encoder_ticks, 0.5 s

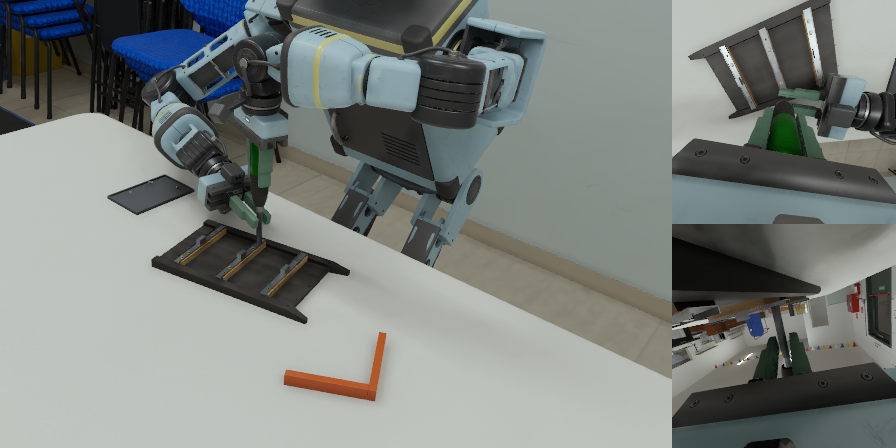R joints 72 39 -68 113 -87 20 -42, 450 28 832, 18 96 -22, -98 19 0, 17. L joints 132 19 -95 103 100 -86 64, 454 30 921, -1 0 -100, -33 -94 0, 31. Torso joints 352. Base. Camera 1242 784 1461, -70 -51 -50, -63 77 8
2866,2496,1271,3335,1057,2275,1569,17,3551,2264,967,3225,3190,1067,2779,31,352,0,0,2048

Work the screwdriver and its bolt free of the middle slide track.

2784,2482,1329,3393,672,2272,1912,17,3553,2266,969,3229,3187,1070,2781,0,352,0,0,2048
